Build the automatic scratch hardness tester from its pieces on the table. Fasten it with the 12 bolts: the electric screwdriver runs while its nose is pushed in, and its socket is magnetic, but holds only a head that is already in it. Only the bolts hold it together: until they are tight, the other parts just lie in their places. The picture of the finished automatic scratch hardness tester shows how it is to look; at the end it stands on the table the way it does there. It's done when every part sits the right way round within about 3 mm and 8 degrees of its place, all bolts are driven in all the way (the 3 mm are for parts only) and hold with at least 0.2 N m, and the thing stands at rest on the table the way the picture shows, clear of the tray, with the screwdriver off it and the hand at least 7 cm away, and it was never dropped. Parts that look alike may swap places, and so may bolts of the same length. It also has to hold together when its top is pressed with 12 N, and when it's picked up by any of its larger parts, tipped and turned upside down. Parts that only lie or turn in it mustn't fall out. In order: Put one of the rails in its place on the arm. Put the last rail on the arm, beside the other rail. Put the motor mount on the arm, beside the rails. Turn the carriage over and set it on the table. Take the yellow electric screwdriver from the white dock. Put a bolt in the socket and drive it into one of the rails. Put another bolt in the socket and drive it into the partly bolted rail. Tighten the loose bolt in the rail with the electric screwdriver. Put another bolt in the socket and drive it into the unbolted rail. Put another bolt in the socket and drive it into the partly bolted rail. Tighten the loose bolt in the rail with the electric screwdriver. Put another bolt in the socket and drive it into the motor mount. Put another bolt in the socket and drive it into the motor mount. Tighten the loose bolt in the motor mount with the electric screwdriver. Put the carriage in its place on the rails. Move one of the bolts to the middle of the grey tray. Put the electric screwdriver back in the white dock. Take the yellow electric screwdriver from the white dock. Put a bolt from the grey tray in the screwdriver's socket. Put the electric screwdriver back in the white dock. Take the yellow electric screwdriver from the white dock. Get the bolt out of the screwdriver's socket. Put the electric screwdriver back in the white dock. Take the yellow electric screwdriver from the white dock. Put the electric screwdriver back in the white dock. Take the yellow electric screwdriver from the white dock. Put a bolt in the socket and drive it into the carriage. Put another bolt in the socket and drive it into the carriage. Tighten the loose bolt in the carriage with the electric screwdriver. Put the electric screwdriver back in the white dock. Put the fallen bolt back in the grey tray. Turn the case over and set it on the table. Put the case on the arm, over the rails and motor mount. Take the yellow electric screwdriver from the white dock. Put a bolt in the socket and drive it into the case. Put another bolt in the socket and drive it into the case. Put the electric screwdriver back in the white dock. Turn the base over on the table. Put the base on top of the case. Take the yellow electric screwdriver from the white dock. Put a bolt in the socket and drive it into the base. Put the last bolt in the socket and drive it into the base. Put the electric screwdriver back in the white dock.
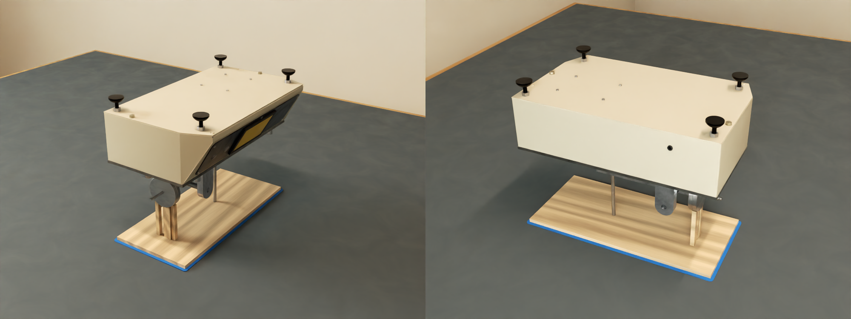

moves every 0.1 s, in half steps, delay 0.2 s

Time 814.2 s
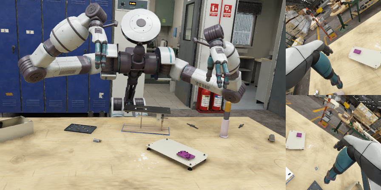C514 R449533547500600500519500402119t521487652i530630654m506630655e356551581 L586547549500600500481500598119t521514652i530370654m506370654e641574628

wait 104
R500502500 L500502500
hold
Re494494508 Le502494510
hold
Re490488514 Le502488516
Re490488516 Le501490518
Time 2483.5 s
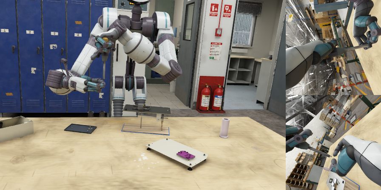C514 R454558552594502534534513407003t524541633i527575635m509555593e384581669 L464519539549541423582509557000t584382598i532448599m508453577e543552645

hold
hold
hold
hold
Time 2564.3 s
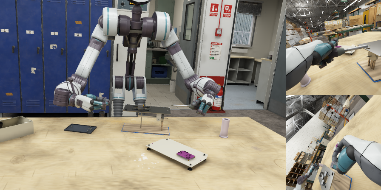C514 R460583559594502534534514407000t524551633i528564634m509556578e390589678 L579606583458584467497535594000t584382598i531452596m508455573e600585737

hold
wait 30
R506500503497502504500
R518498510496504509500 L498500502
R541496522495506517500
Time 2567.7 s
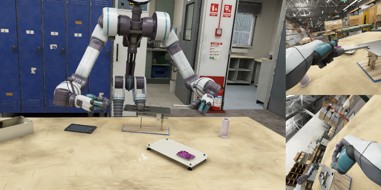C514 R460583559594502534534514407000t524551633i528564634m509556578e390589678 L579606583458584467497535594000t584382598i531452596m508455573e600585737

R563494533490510529500 L498500502
R580496540489512537500 L500500502
R590496542488514540500 L498502502
R596496541488516542500 L498504502
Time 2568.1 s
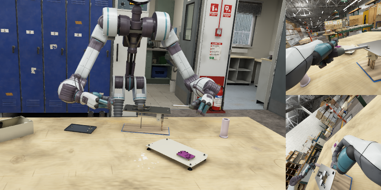C514 R468583563594515530528514405000t524551633i528564634m509556578e387590683 L578606583458584467497535594000t584382598i531452596m508455573e600585737

R598496539490516543500 L498504502
R600496542492516543500e534512490 L498506502
R601498544491516545500 L498506502
R601498544491516545500 L498506502
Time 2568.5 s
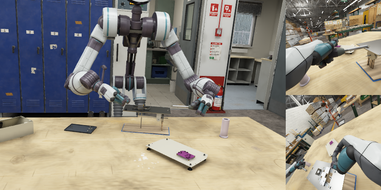C514 R488584571587545517513513402000t524551633i528564634m509556578e384589685 L578607583458584467497535594000t584382598i531452596m508455573e600586737

R600494540493514546500 L498504502
R600496540497514546500 L498504502
R600498540497516548500 L498504500
R600498540499516547500e615492443 L500502500
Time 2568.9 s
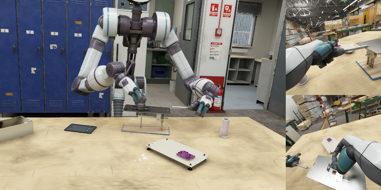C514 R508585580570571505498509400000t524551633i528564634m509556578e399593681 L577608583458584467497535594000t584382598i531452596m508455573e599586738

R599498537499514545500e590466414 L500502502
R582498530501510537500e556450399
R551500520501508529500e540456422 L498502500
R524502511503504517500
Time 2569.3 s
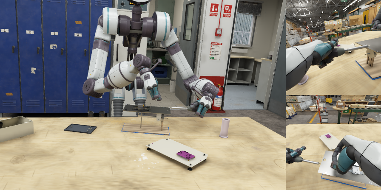C514 R528585588545589497484505401000t524551633i528564634m509556578e421591669 L577609583458584467497535594000t584382598i531452596m508455573e599586738

R511500504
hold
hold
hold
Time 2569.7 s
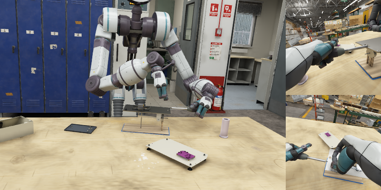C514 R535585590532595496480503402000t524551633i528564634m509556578e427586659 L576610583458584467497535594000t584382598i531452596m508455573e599586738

hold
hold
hold
hold
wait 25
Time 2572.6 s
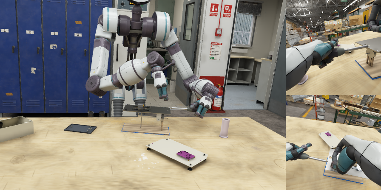C514 R535585590532595497480503402000t524551633i528564634m509556578e427586659 L577610583458584467497535594000t584382598i531452596m508455573e599586738

hold
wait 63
L500502500
L500504502
L500508502
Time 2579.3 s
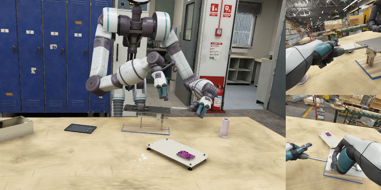C514 R535585590532595497480503402000t524551633i528564634m509556578e427586659 L577610583458584467497535594000t584382598i531452596m508455573e599586738

L500508502
L498506500
L498504500
L500504500
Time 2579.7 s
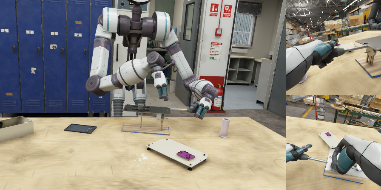C514 R535585590532595497480503402000t524551633i528564634m509556578e427586659 L576612584457584467497535594000t584382598i531452596m508455573e598587738

L500504502
L500504500
L500504500
L500504500498500498500
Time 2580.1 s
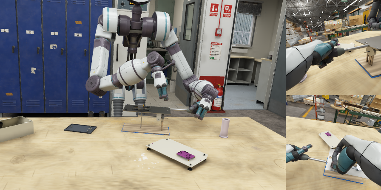C514 R535585590532595497480503402000t524551633i528564634m509556578e427586659 L576612584457584467497535594000t584382598i531452596m508455573e598587738

hold
hold
hold
hold
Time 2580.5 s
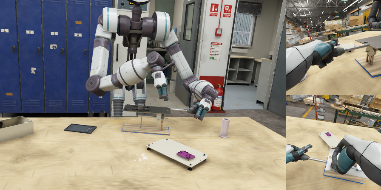C514 R535585590532595497480503402000t524551633i528564634m509556578e427586659 L576613584457584467497535594000t584382598i531452596m508455573e598587738

hold
hold
hold
hold
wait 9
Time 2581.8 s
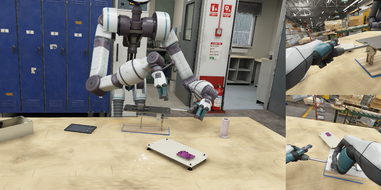C514 R535585590532595497480503402000t524551633i528564634m509556578e427586659 L576613584456584467497535594000t584382598i531452596m508455573e598587738

hold
hold
hold
hold
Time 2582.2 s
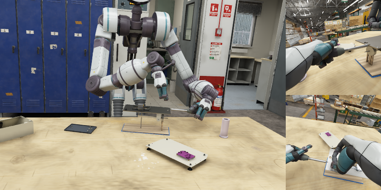C514 R535585590532595497480503402000t524551633i528564634m509556578e427586659 L576613584456584467497535594000t584382598i531452596m508455573e598587738

hold
hold
hold
hold
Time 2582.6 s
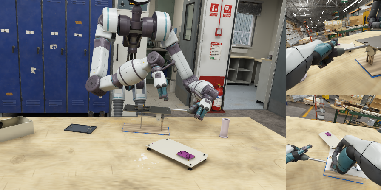C514 R535585590532595497480503402000t524551633i528564634m509556578e427586659 L576613584457584467497535594000t584382598i531452596m508455573e598587738

hold
hold
hold
hold
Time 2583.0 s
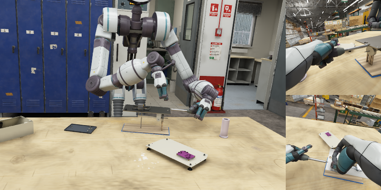C514 R535585590532595497480503402000t524551633i528564634m509556578e427586659 L576613584457584467497535594000t584382598i531452596m508455573e598587738

hold
hold
hold
hold
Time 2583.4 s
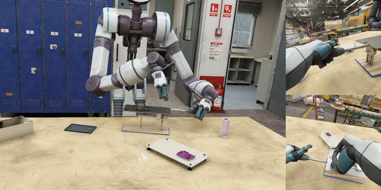C514 R535585590532595497480503402000t524551633i528564634m509556578e427586659 L576613583457584467497535594000t584382598i531452596m508455573e598587738

hold
hold
hold
hold
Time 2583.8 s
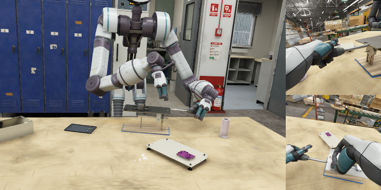C514 R535585590532595497480503402000t524551633i528564634m509556578e427586659 L576613583457584467497535594000t584382598i531452596m508455573e598587738

hold
hold
hold
hold
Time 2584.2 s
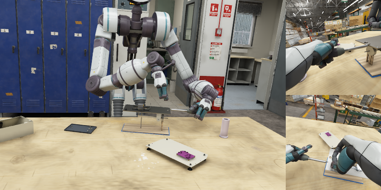C514 R535585590532595497480503402000t524551633i528564634m509556578e427586659 L576613583457584467497535594000t584382598i531452596m508455573e598587738

L500498498
hold
hold
hold
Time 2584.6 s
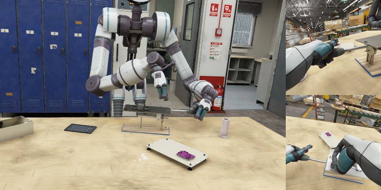C514 R535585590532595497480503402000t524551633i528564634m509556578e427586659 L576613583457584467497535593000t584382598i531452596m508455573e598587738

hold
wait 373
R500498502
R500494502t502511494i502491495m500499503 L502498500
R500488502t501503497i500499498m500498508 L506494501
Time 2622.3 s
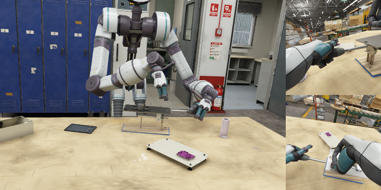C514 R535585590532595497480503402000t524551633i528564634m509556578e427586659 L576613583458584467497536593000t584382598i531452596m508455573e598587738

R500482500t500496500i499505501m500499508e498488481 L514488503
R500474500t501495500i499506501m500500508e494480470 L518478501
R500470500t500496501m500500504e489472461 L521464498
R500466502m500500503 L521450498
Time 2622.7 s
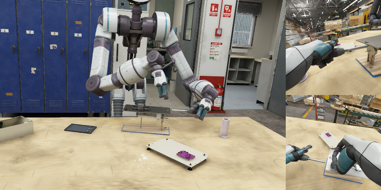C514 R535583591532595497480503402000t524550632i528566634m509554585e427585657 L578612583458584467497536593000t584382598i531452596m508455573e598587738

R498466500m500500504e497476471 L519442498
R500470502e496476471 L516440499
R500474498e494474470 L513450498
R500484500e494480476 L508468500
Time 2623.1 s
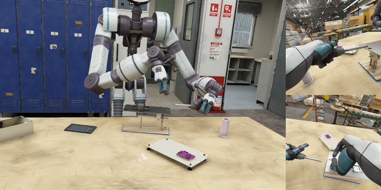C514 R535576591532595497480503402000t524546633i528571636m509554590e426580651 L582603583458584467497536593000t584382598i531452596m508455573e603584737

L504484501
R500498500
hold
hold
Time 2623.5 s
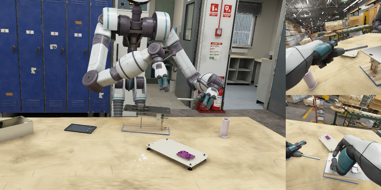C514 R535572591532595497480503402000t524546633i528571636m509554592e425576646 L584596583458584467497535593000t584382598i531452596m508455573e605582736

hold
L500498500
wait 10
R492502500 L500494500
R478506498500498502500 L500490500
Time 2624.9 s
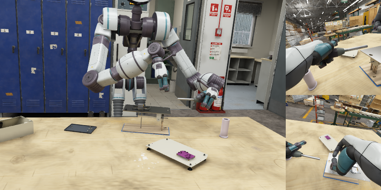C514 R535572591532595497480503402000t524546633i528571636m509554592e425576646 L584596583458584467497536593000t584382598i531452596m508455573e605582736

R454514493500496502500 L502482498
R433522487499496504500e429500511 L504478499501500496500
R417528486499494504500 L507472497502500492500
R409528484501492504500 L509468496503500486500
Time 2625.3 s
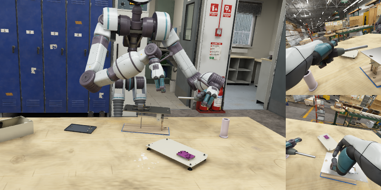C514 R529575590531595497482503402000t524546633i528571636m509554592e420576647 L584593583458584467497536593000t584382598i531452596m508455573e606581736

R407530486501492504500e402492522 L515466495503500482500
R405528484501494504500 L521462496503502476500
R403528483499492504500 L525466495504502470500
R405528484499492504500 L528468491503502466500
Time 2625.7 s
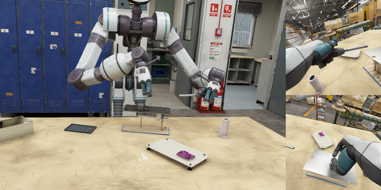C514 R509581586528596498487502401000t524546633i528571636m509554592e401575651 L587587582467589468501534594000t584382598i531452596m508455573e609578734

R403530483501492504500e406476531 L532470490503502464500
R406530482501494504500 L532472490503502464500
R404530481499494504500 L534474490501502464500
R403530483499492504500e412464536 L532474490501502464500e516478479
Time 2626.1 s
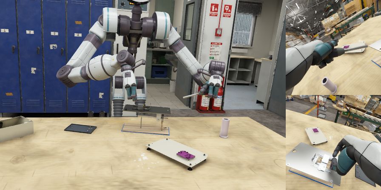C514 R489587583525597500493502400000t524546633i528571636m509554592e381572657 L595581580490595470511531594000t584382598i531452596m508455573e616572729

R401528485499492504500 L532474490501502464500
R401528485499494504500 L531474490499502463500
R403532485499494504500 L532476490499502463500
R403528485499492504500e426452537 L532476490499502463500
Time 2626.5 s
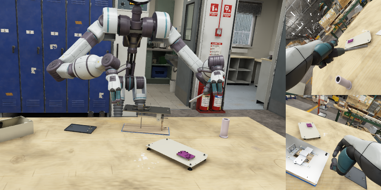C514 R468593579521598501498501400000t524546633i528571636m509554592e363565665 L603576578515594470521526594000t584382598i531452596m508455573e620567725

R403528485499492504500 L534474490497502463500
R403528485499492504500 L534476490497502463500
R403530487499494504500 L534476490497502463500
R401528485499494504500e443444530 L534478490495504464500
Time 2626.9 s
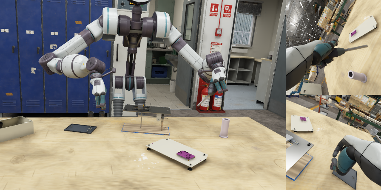C514 R448600576518598501504501400000t524546633i528571636m509554592e347555673 L611571575540586468529521593000t584382598i531452596m508455573e623563722

R403530483499492504500 L536480493495504464500
R405528484499492504500 L536484493495502464500
R409526486499494504500 L534482490493502464500
R415524488499494504500 L532484492493502464500
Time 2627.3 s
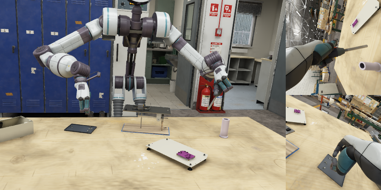C514 R427606573515599502509501400000t524546633i528571636m509554592e335544679 L620566573561571464536516592000t584382598i531452595m508455573e626559722

R433522489499494504500 L530486494492502468500
R453516491 L528492493493502472500
R474510495 L522496494494502476500
R490504498 L517496495495502483500
